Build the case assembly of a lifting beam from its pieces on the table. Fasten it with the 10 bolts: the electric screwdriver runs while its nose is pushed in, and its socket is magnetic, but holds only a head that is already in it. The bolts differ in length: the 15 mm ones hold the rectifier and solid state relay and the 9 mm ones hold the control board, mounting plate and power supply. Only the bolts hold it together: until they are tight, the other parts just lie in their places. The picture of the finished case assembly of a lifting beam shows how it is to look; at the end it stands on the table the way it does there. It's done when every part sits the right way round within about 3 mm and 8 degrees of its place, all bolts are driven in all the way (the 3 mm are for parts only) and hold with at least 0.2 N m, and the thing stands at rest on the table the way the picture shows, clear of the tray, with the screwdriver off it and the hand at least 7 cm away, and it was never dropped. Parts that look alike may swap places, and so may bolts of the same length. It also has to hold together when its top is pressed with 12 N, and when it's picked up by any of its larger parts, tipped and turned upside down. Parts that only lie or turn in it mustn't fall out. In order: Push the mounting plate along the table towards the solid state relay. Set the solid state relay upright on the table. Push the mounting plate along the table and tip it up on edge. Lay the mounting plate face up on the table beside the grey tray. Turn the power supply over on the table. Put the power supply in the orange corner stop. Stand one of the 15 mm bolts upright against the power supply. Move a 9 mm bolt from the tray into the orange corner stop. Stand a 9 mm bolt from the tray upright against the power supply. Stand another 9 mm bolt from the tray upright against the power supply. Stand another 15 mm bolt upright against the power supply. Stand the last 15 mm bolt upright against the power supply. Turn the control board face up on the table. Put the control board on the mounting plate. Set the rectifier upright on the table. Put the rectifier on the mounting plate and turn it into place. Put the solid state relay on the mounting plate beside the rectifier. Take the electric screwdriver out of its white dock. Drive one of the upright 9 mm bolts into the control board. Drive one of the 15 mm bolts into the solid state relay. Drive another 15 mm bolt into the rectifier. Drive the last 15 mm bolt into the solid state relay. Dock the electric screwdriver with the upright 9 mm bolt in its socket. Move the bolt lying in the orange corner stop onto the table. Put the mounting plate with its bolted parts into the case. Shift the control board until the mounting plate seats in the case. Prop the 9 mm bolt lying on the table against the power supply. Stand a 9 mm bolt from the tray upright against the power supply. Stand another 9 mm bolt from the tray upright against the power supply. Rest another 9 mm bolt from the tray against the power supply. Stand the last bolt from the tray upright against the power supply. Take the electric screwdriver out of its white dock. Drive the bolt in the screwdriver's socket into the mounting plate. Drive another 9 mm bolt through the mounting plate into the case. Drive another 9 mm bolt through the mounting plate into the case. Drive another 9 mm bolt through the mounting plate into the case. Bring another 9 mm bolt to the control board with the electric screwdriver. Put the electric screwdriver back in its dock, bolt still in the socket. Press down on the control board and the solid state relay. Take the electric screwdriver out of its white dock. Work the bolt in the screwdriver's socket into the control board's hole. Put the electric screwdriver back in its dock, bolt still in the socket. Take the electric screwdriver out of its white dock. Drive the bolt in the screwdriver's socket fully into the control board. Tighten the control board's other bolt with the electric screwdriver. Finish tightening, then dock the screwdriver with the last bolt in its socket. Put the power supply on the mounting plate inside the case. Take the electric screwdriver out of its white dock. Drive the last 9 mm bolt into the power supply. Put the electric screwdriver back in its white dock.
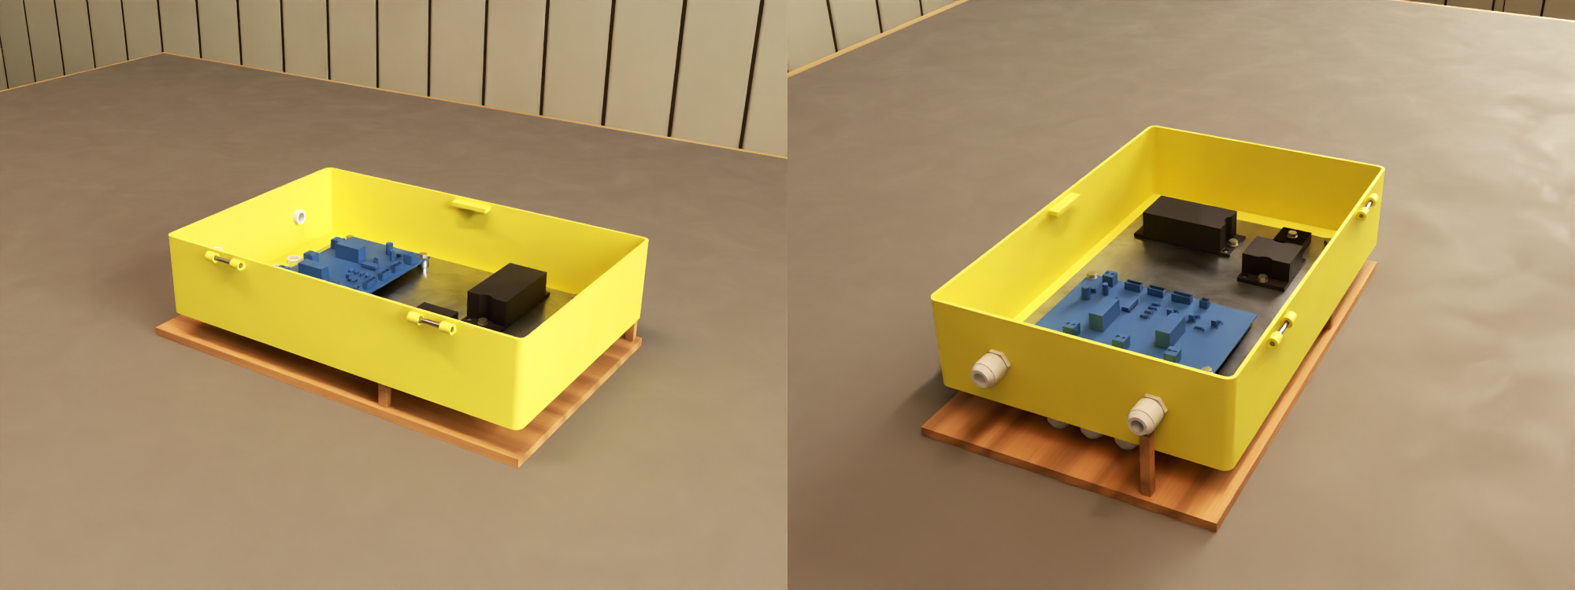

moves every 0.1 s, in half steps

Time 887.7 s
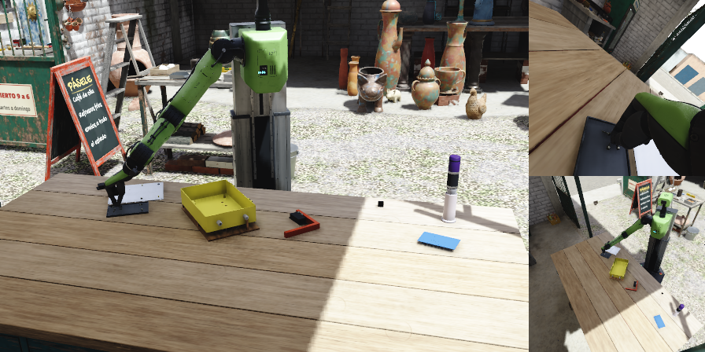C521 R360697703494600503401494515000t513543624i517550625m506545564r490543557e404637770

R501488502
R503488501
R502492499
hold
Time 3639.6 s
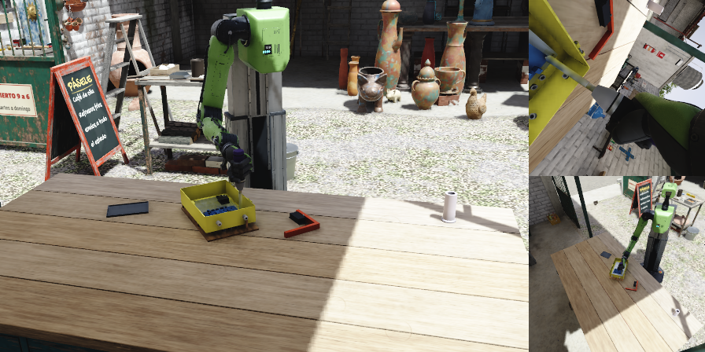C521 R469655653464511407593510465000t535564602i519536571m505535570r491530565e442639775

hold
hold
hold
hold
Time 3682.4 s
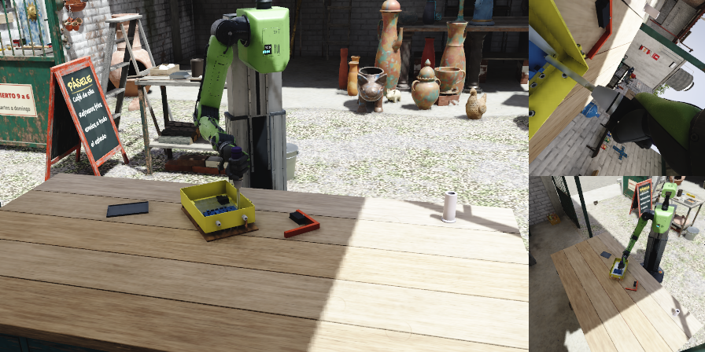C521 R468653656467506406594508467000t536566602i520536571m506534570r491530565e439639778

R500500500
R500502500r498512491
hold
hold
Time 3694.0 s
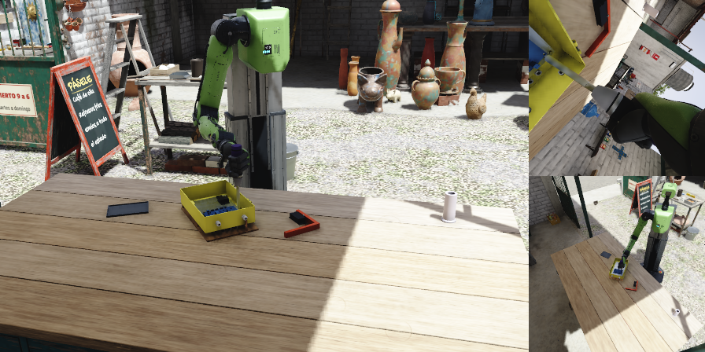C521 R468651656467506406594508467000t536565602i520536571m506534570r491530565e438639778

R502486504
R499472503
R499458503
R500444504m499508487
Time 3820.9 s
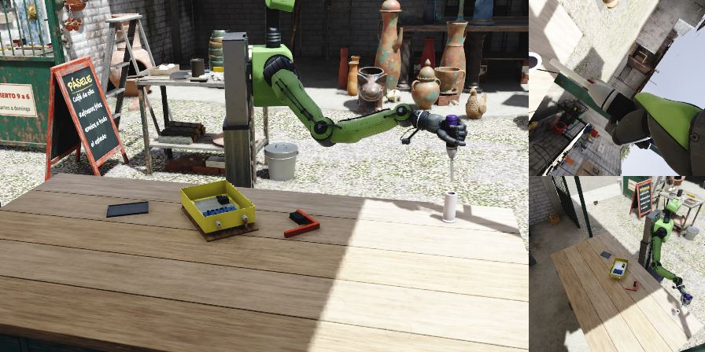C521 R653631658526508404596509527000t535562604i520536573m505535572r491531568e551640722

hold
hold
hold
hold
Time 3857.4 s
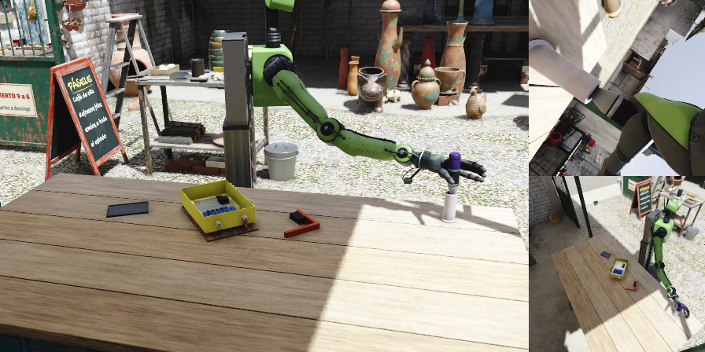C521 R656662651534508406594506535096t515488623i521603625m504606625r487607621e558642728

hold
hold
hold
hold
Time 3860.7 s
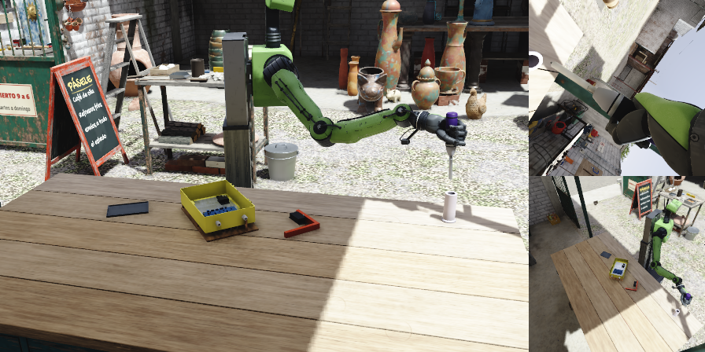C521 R652631658526508404596508527000t535563604i520536574m505536572r491532568e551640722

R502500504503500501500
R500498504t498515489i501508479m500508478r500510478
Ri500508478
hold
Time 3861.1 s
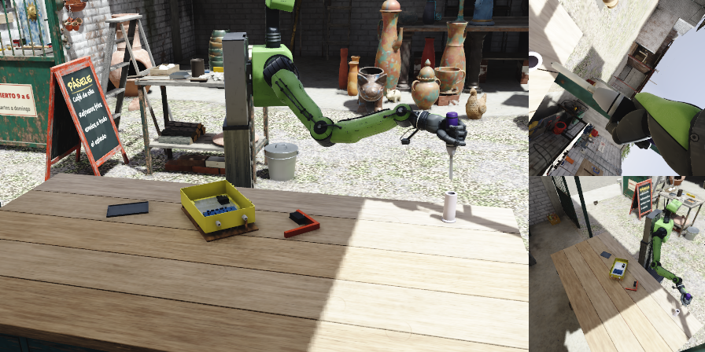C521 R652631658526509404596508527000t535564603i520536574m505535572r491531568e551640722

hold
hold
hold
Ri501509478m501508478
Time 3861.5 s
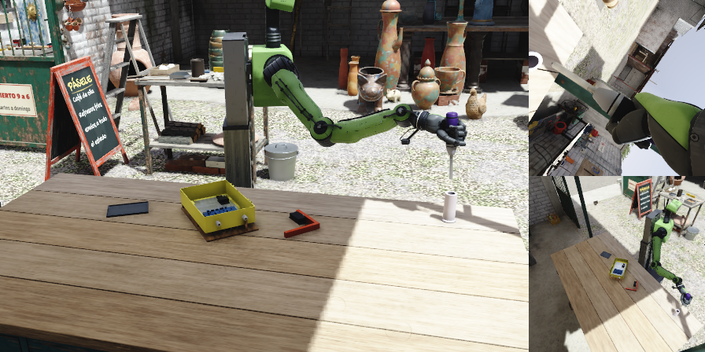C521 R652631657526509404596508527000t535564603i519536573m505535572r491531568e551640722

hold
hold
hold
hold
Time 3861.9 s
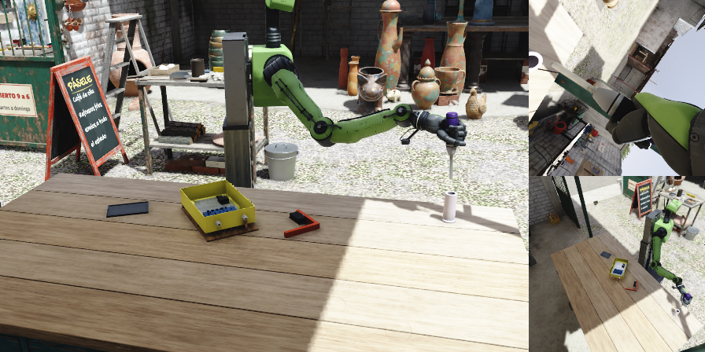C521 R652631657526509404596508527000t535564603i519536573m506535572r491531568e551640722

Rt497514490
hold
hold
hold
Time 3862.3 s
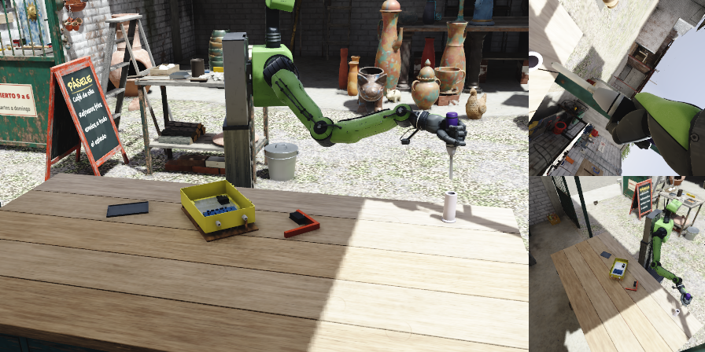C521 R652631657526509404596508527000t535564603i519536573m506535572r491531568e551640722

hold
Rt497513490i502509478
hold
hold
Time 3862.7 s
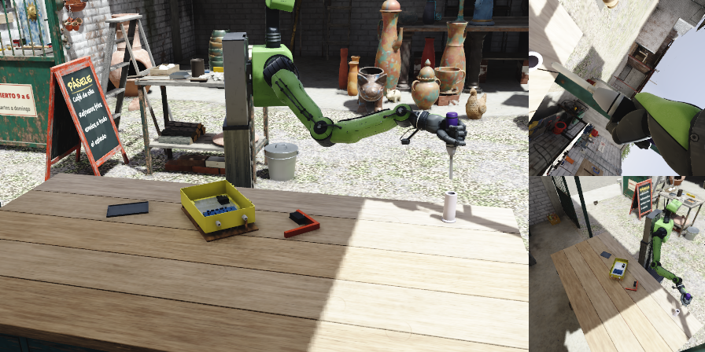C521 R652631657526509404596508527000t535564602i520536573m506535572r491531568e551640722

hold
hold
hold
Rt497512492
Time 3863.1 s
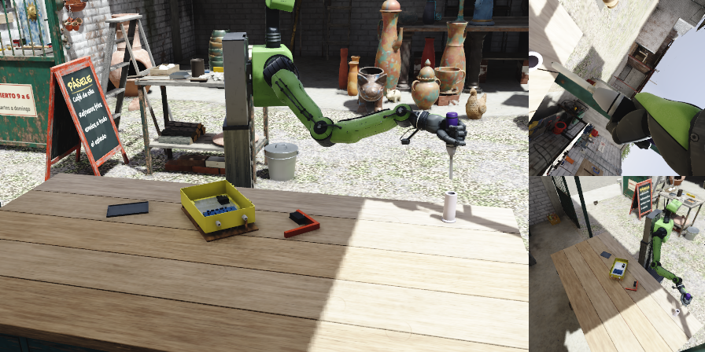C521 R652631657526509404596508527000t535564602i520536573m506535572r491531568e551640722

hold
hold
hold
Rt497512493i501509478
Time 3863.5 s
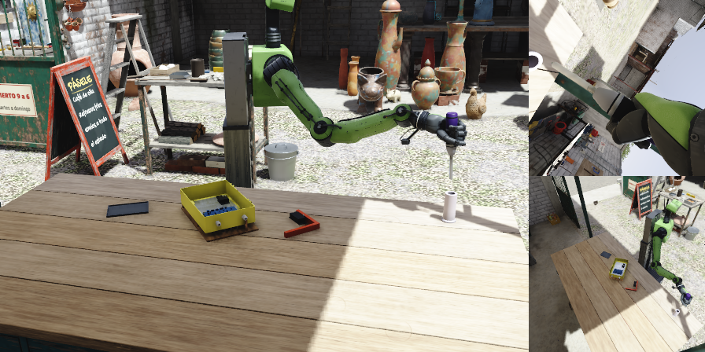C521 R652631657526509404596508527000t535564602i520536573m506535572r491531568e551640722

hold
Rm500508478
hold
hold
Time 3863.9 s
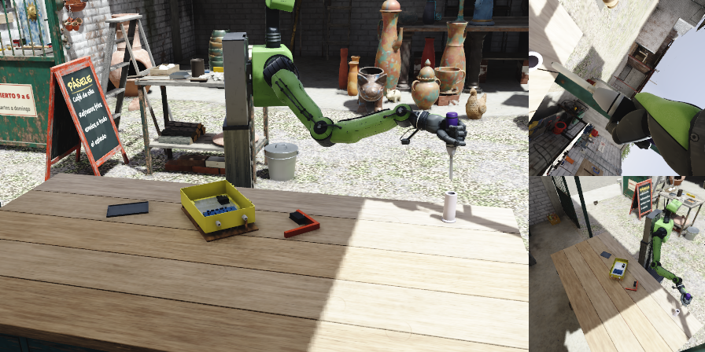C521 R652631657526509404596508527000t535564603i520535573m505535572r491531568e551640722

hold
hold
Rt498512491
hold
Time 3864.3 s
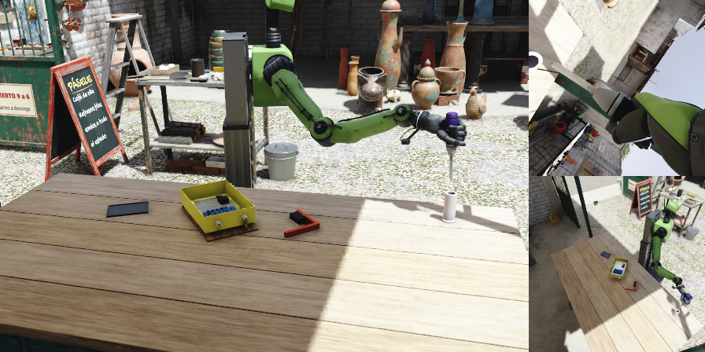C521 R652631657526509404596508527000t535564603i520535573m505535572r491531568e551640722

hold
hold
Rt497511493
hold
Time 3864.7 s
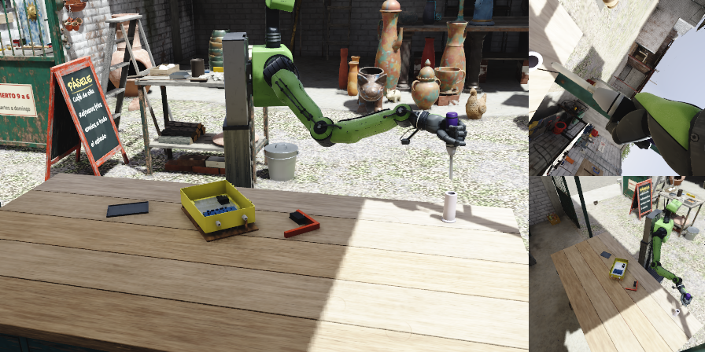C521 R652631657526509404596508527000t535564602i520535573m505535572r491531568e551640722

hold
hold
hold
hold
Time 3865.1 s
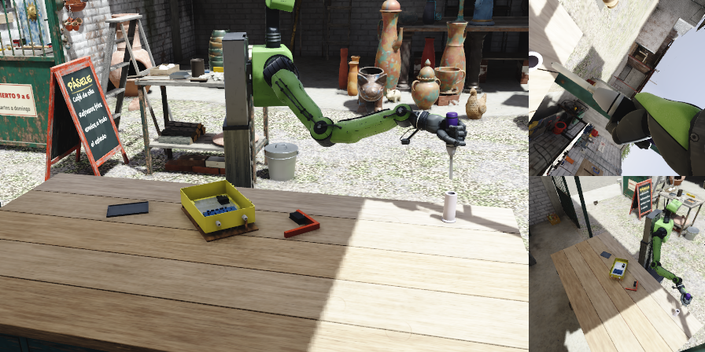C521 R652631657526509404596508527000t535564602i520535573m505535572r491531568e551640722

Rt497511493
Rr501511478
hold
Rt498511494
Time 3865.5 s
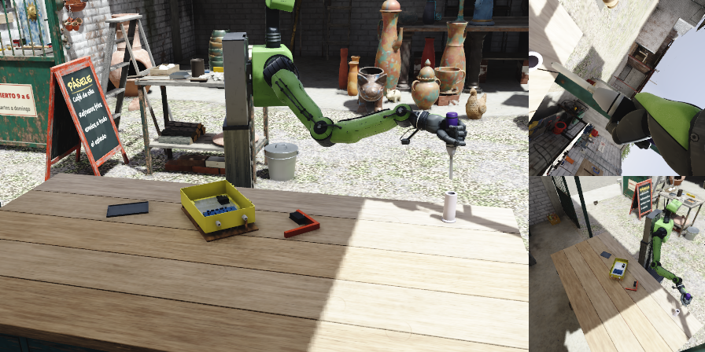C521 R652631657526509404596508527000t535564603i520535573m505535572r491531568e551640722

Rm501508478r500511478
hold
hold
hold
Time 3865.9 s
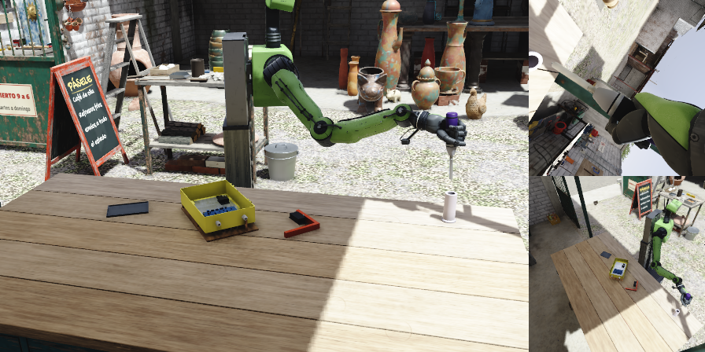C521 R652631657526509404596508527000t535563604i520535573m506535572r491531568e551640722

hold
hold
hold
hold
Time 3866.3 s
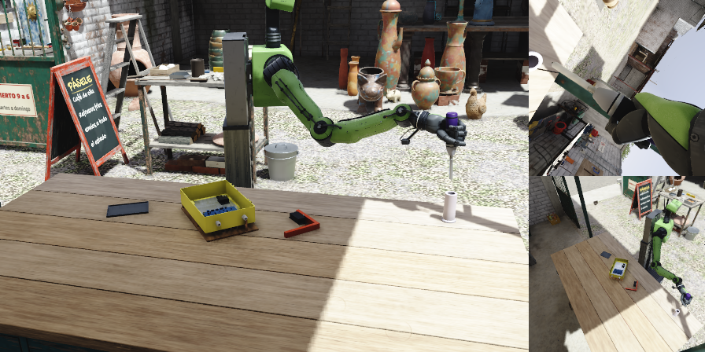C521 R652631657526509404596508527000t535563604i520535573m506535572r491531568e551640722

hold
hold
Rt498512492r499511478
hold
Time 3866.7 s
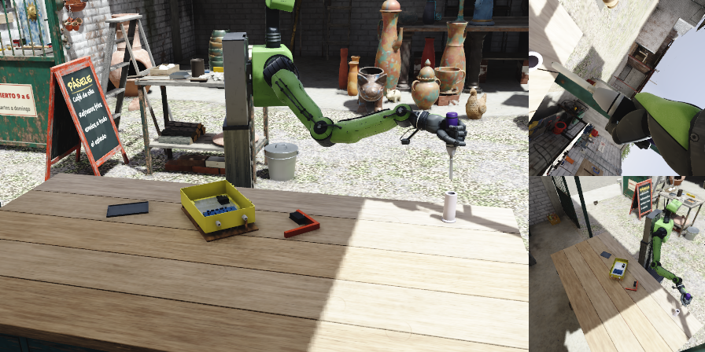C521 R652631657526509404596508527000t535563604i520535573m506535572r491531568e551640722

hold
hold
hold
hold
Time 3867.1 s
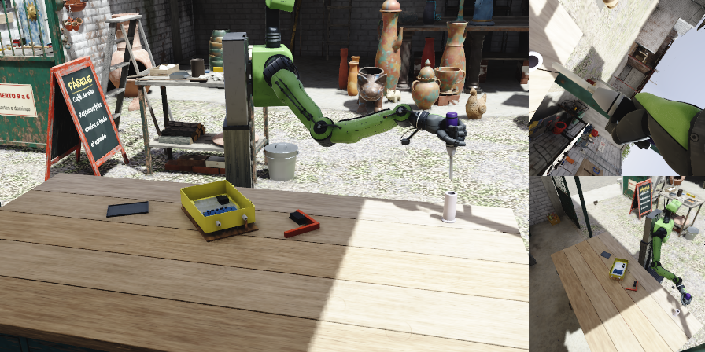C521 R652631657526509404596508527000t535563604i520535573m506535572r491531568e551640722

hold
hold
hold
Rt498512492
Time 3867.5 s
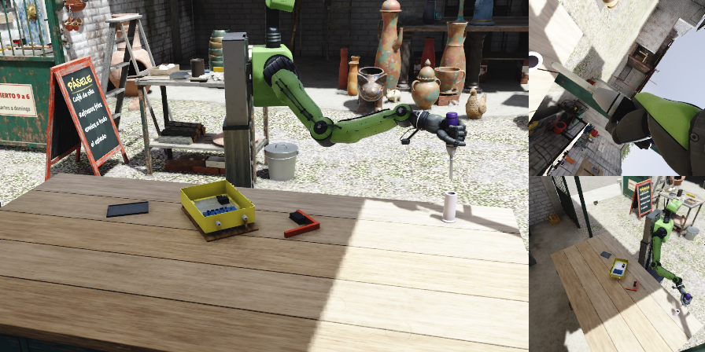C521 R652631657526509404596508527000t535563604i520535573m506535572r491531568e551640722

Rr500511478
hold
hold
Rm500509479
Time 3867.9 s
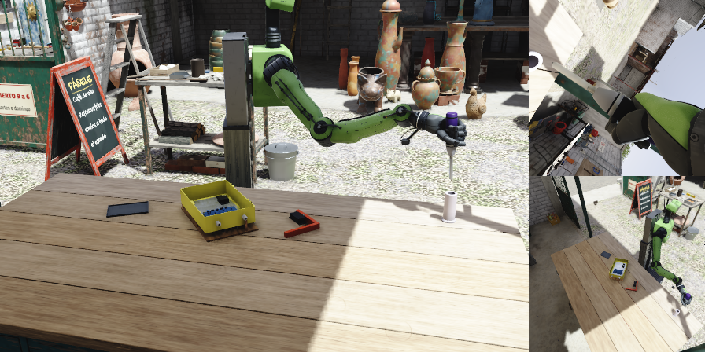C521 R652631657526509404596508527000t535563603i520535573m506535572r491531568e551640722

hold
hold
hold
hold
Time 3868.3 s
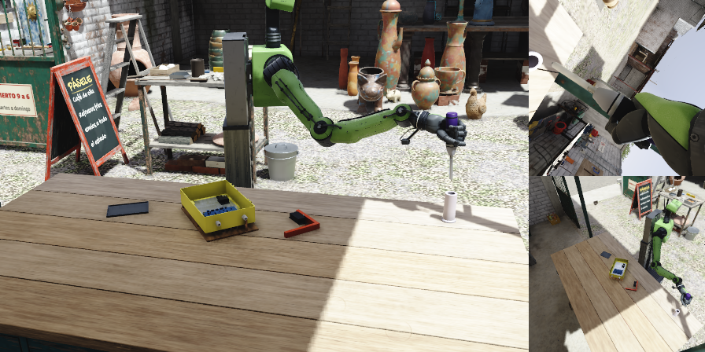C521 R652631657526509404596508527000t535563603i520535573m505535572r491531568e551640722

hold
hold
hold
Rt499511492
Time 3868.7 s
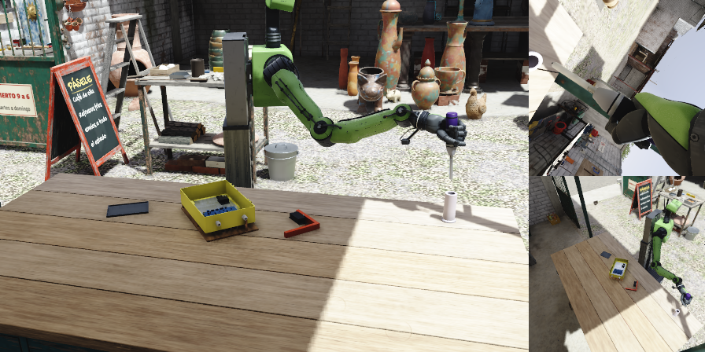C521 R652631657526509404596508527000t535563603i520535573m505535572r491531568e551640722

hold
hold
hold
Rt498511493
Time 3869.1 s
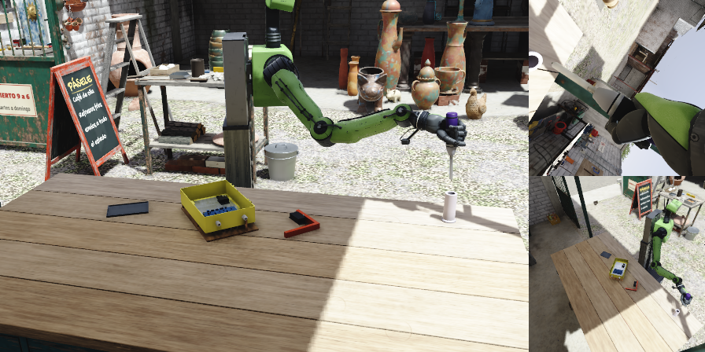C521 R652631657526509404596508527000t536564602i520535573m505535572r491531568e551640722

hold
hold
hold
hold
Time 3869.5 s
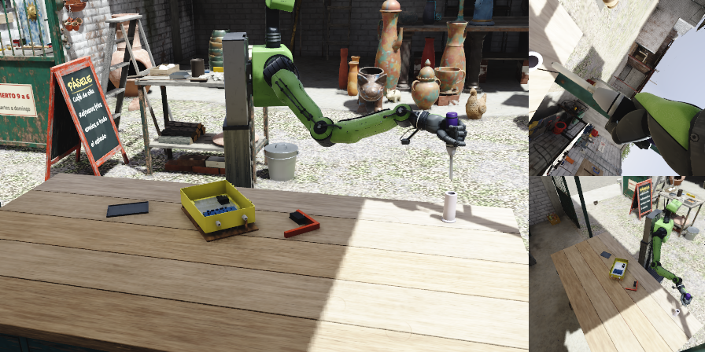C521 R652631657526509404596508527000t536564602i520535573m505535572r491531568e551640722

hold
Rt498511494
hold
hold
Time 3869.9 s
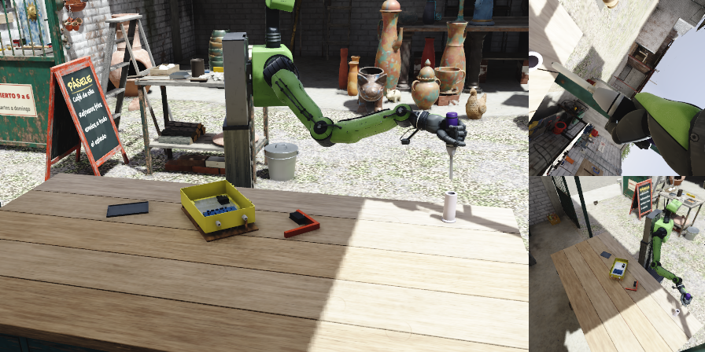C521 R652631657526509404596508527000t536563604i520535573m505535572r491531568e551640722

hold
hold
hold
Rt497511492
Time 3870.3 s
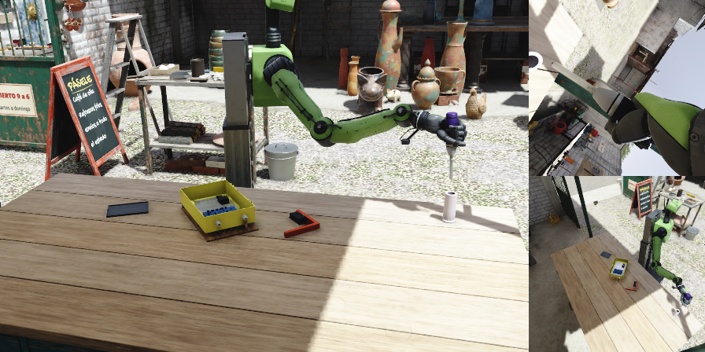C521 R652631657526509404596508527000t536563604i520535573m505535572r491531568e551640722

hold
hold
hold
hold
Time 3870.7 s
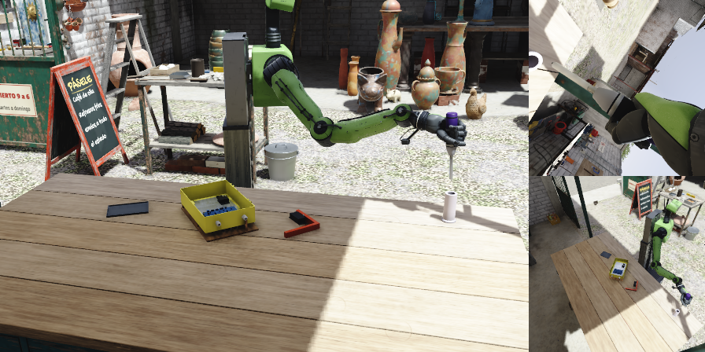C521 R652631657526509404596508527000t536564602i520535573m505535572r491531568e551640722

hold
hold
Rt498510494
hold
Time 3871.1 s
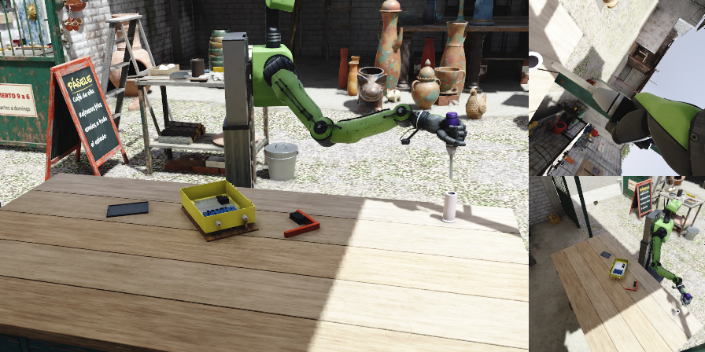C521 R652631657526509404596508527000t536564603i520535573m505535572r491531568e551640722

hold
hold
hold
hold
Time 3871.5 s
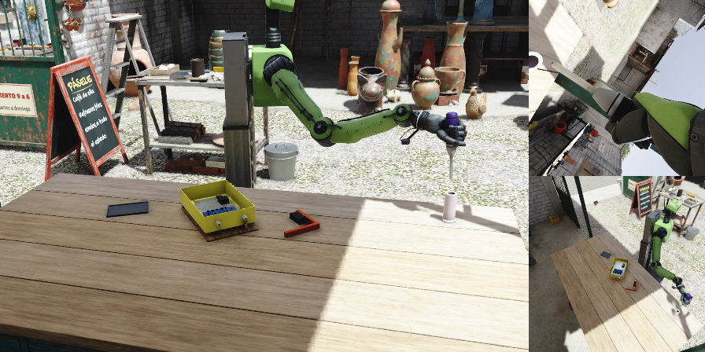C521 R652631657526509404596508527000t536563603i520535573m505535572r491531568e551640722

hold
Rm501509479
hold
hold
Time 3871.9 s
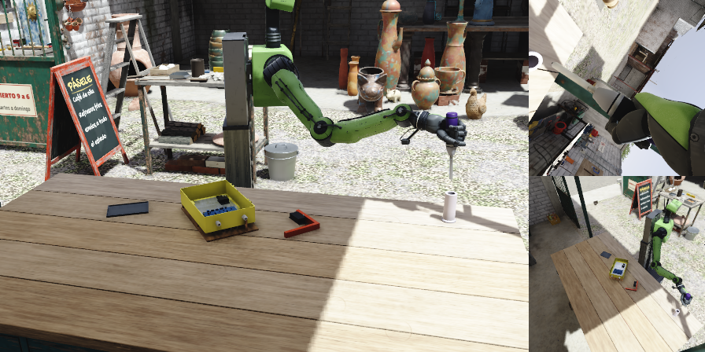C521 R652631657526509404596508527000t536563603i520535573m506535572r491531568e551640722

hold
R500498504
R500492504
R500478504e501480502
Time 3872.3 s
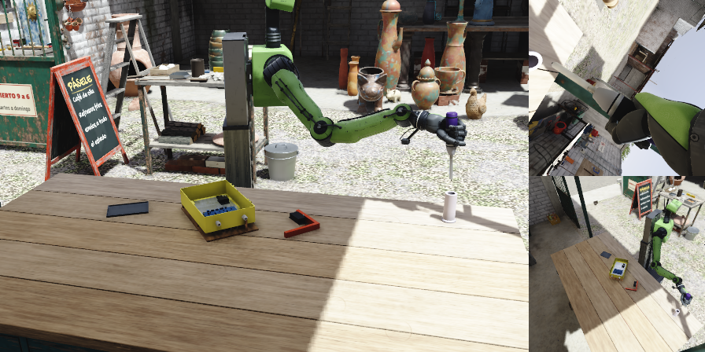C521 R652630657526508404596508526000t536563603i520535573m506535572r491531568e551640722

R502464504e501462502
R500452504e501448502
R500446504e501444502
R500436504e501436502
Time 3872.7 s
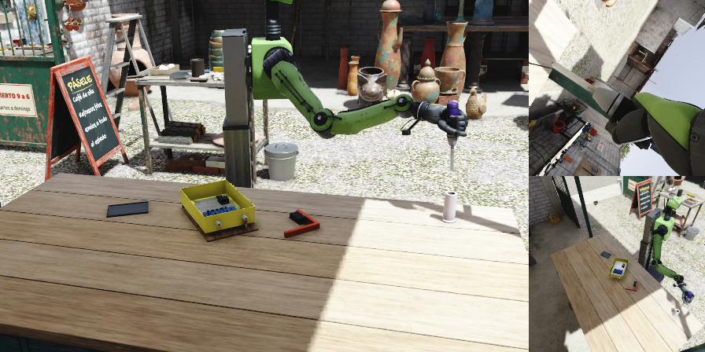C521 R652621657526508404596508526000t536563603i520535573m506535572r491531568e551631722

R500430504e501428502
R500428504e498420501
R500426504e497412504
R502428504e495408503
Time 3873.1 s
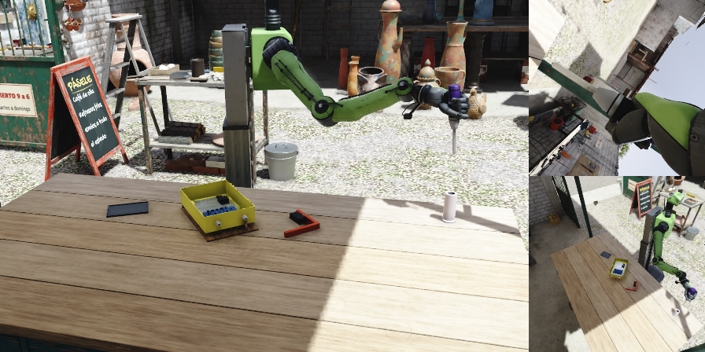C521 R652606657525508403596508525000t536563603i520535573m506535572r491531568e552620722

R502436504e491406504
R500444504e488408503
R500454504e486414504
R499466503m500509478e486426504
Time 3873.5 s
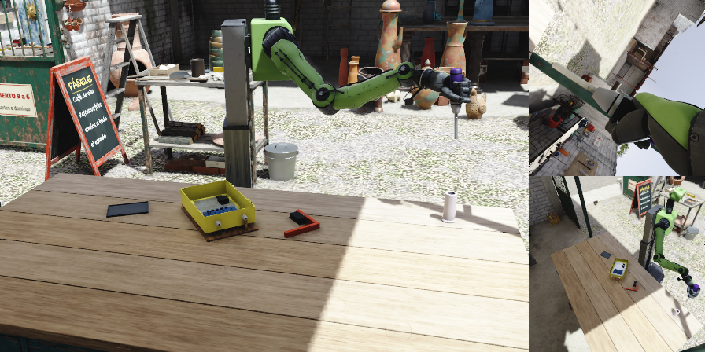C521 R652596657524507403597508525000t536563603i520535573m506535572r491531568e553609721

R502480504e488440503
Re491458504
hold
R500502504
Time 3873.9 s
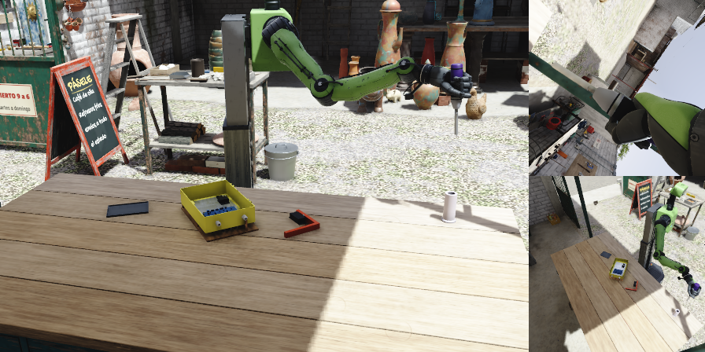C521 R652592657526508404596508526000t536563603i520535573m505535572r491531568e551602722

hold
hold
hold
Rt499510494 B500500498
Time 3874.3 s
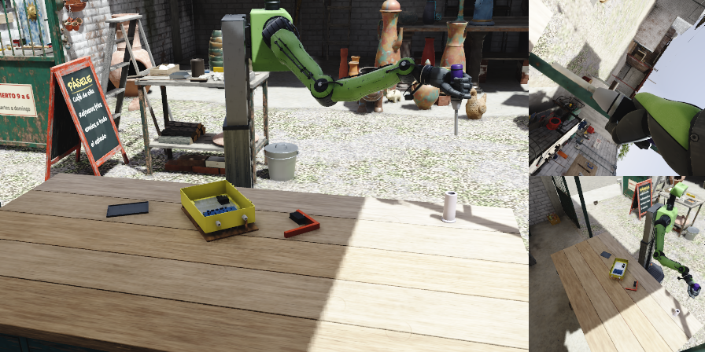C521 R652592657526508404596508526000t536563603i520535573m505535572r491531568e551602722

R493498499503502501500m500509479 B500500493
R481498489 B500500485
R466500474502506499500 B500500476
R455500466502506499500 B500500467
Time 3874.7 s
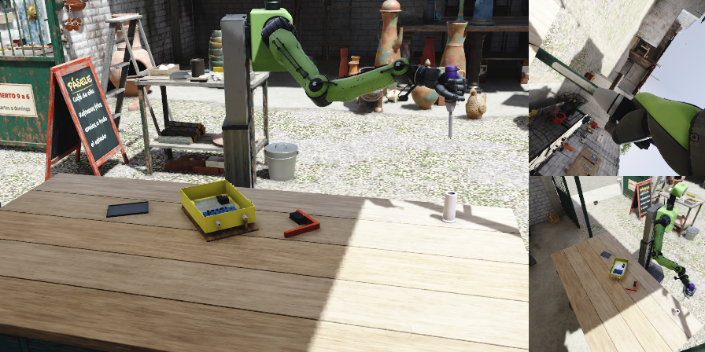C521 R643592649520509402598508520000t536563603i520535573m505535572r491530568e544602718

R449500462500508500500 B500500458
R447500468501508502500t498511493 B500500450
R449500471503508501500 B500500444
R452500478502506499500 B500500438
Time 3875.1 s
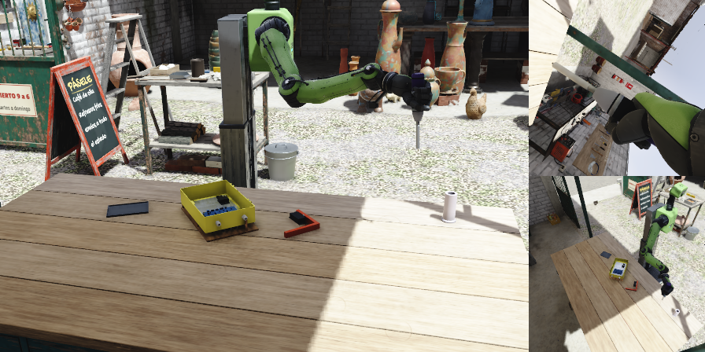C521 R605592624500508400600508501000t536563603i520535573m505535572r491530567e520598708

R456500481502506499500 B500500432
R456500486503506501500 B500500426
R459500488503506501500 B500500422
R463500493503504501500m501509479 B500500418
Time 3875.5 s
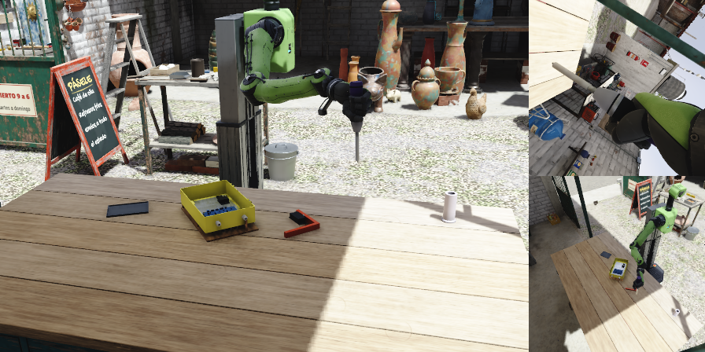C521 R551592602476508403597508476000t536563603i520535573m505535572r491530567e487595704

R469500499503504501500t497511494 B500500416
R475500503 B500500414
R484500503502502499500 B500500413
R489502505 B500500413
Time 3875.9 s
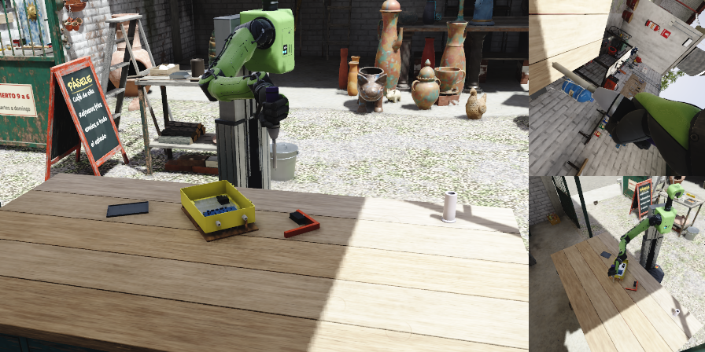C521 R488592595451508413587508451000t536563604i520535573m506535572r491530567e452592710

B500500414
R504500505 B500500416
R512502503t498511492 B500500418
R518502500502498499500m500509479 B500500422
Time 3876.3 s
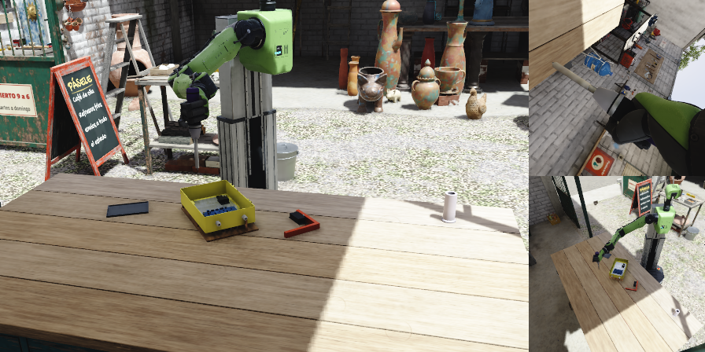C521 R433592604431509428573508432000t536563604i520535573m506535572r491530567e425592724

R524502500 B500500427
R531500496502496499500 B500500432
R540500490502494499500 B500500438
R544500486 B500500444
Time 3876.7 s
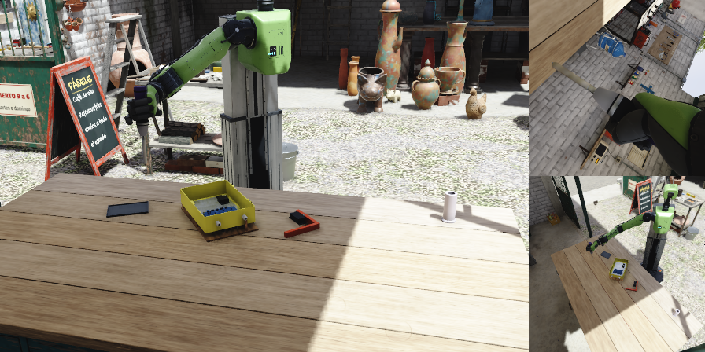C521 R395592618420508441560508420000t536564603i520535573m505535572r492528565e410594737

R549502481502494499500 B500500452
R551500478502492499500r499513481 B500500460
R556498473499492498500 B500500468
R558498473501492497500 B500500477
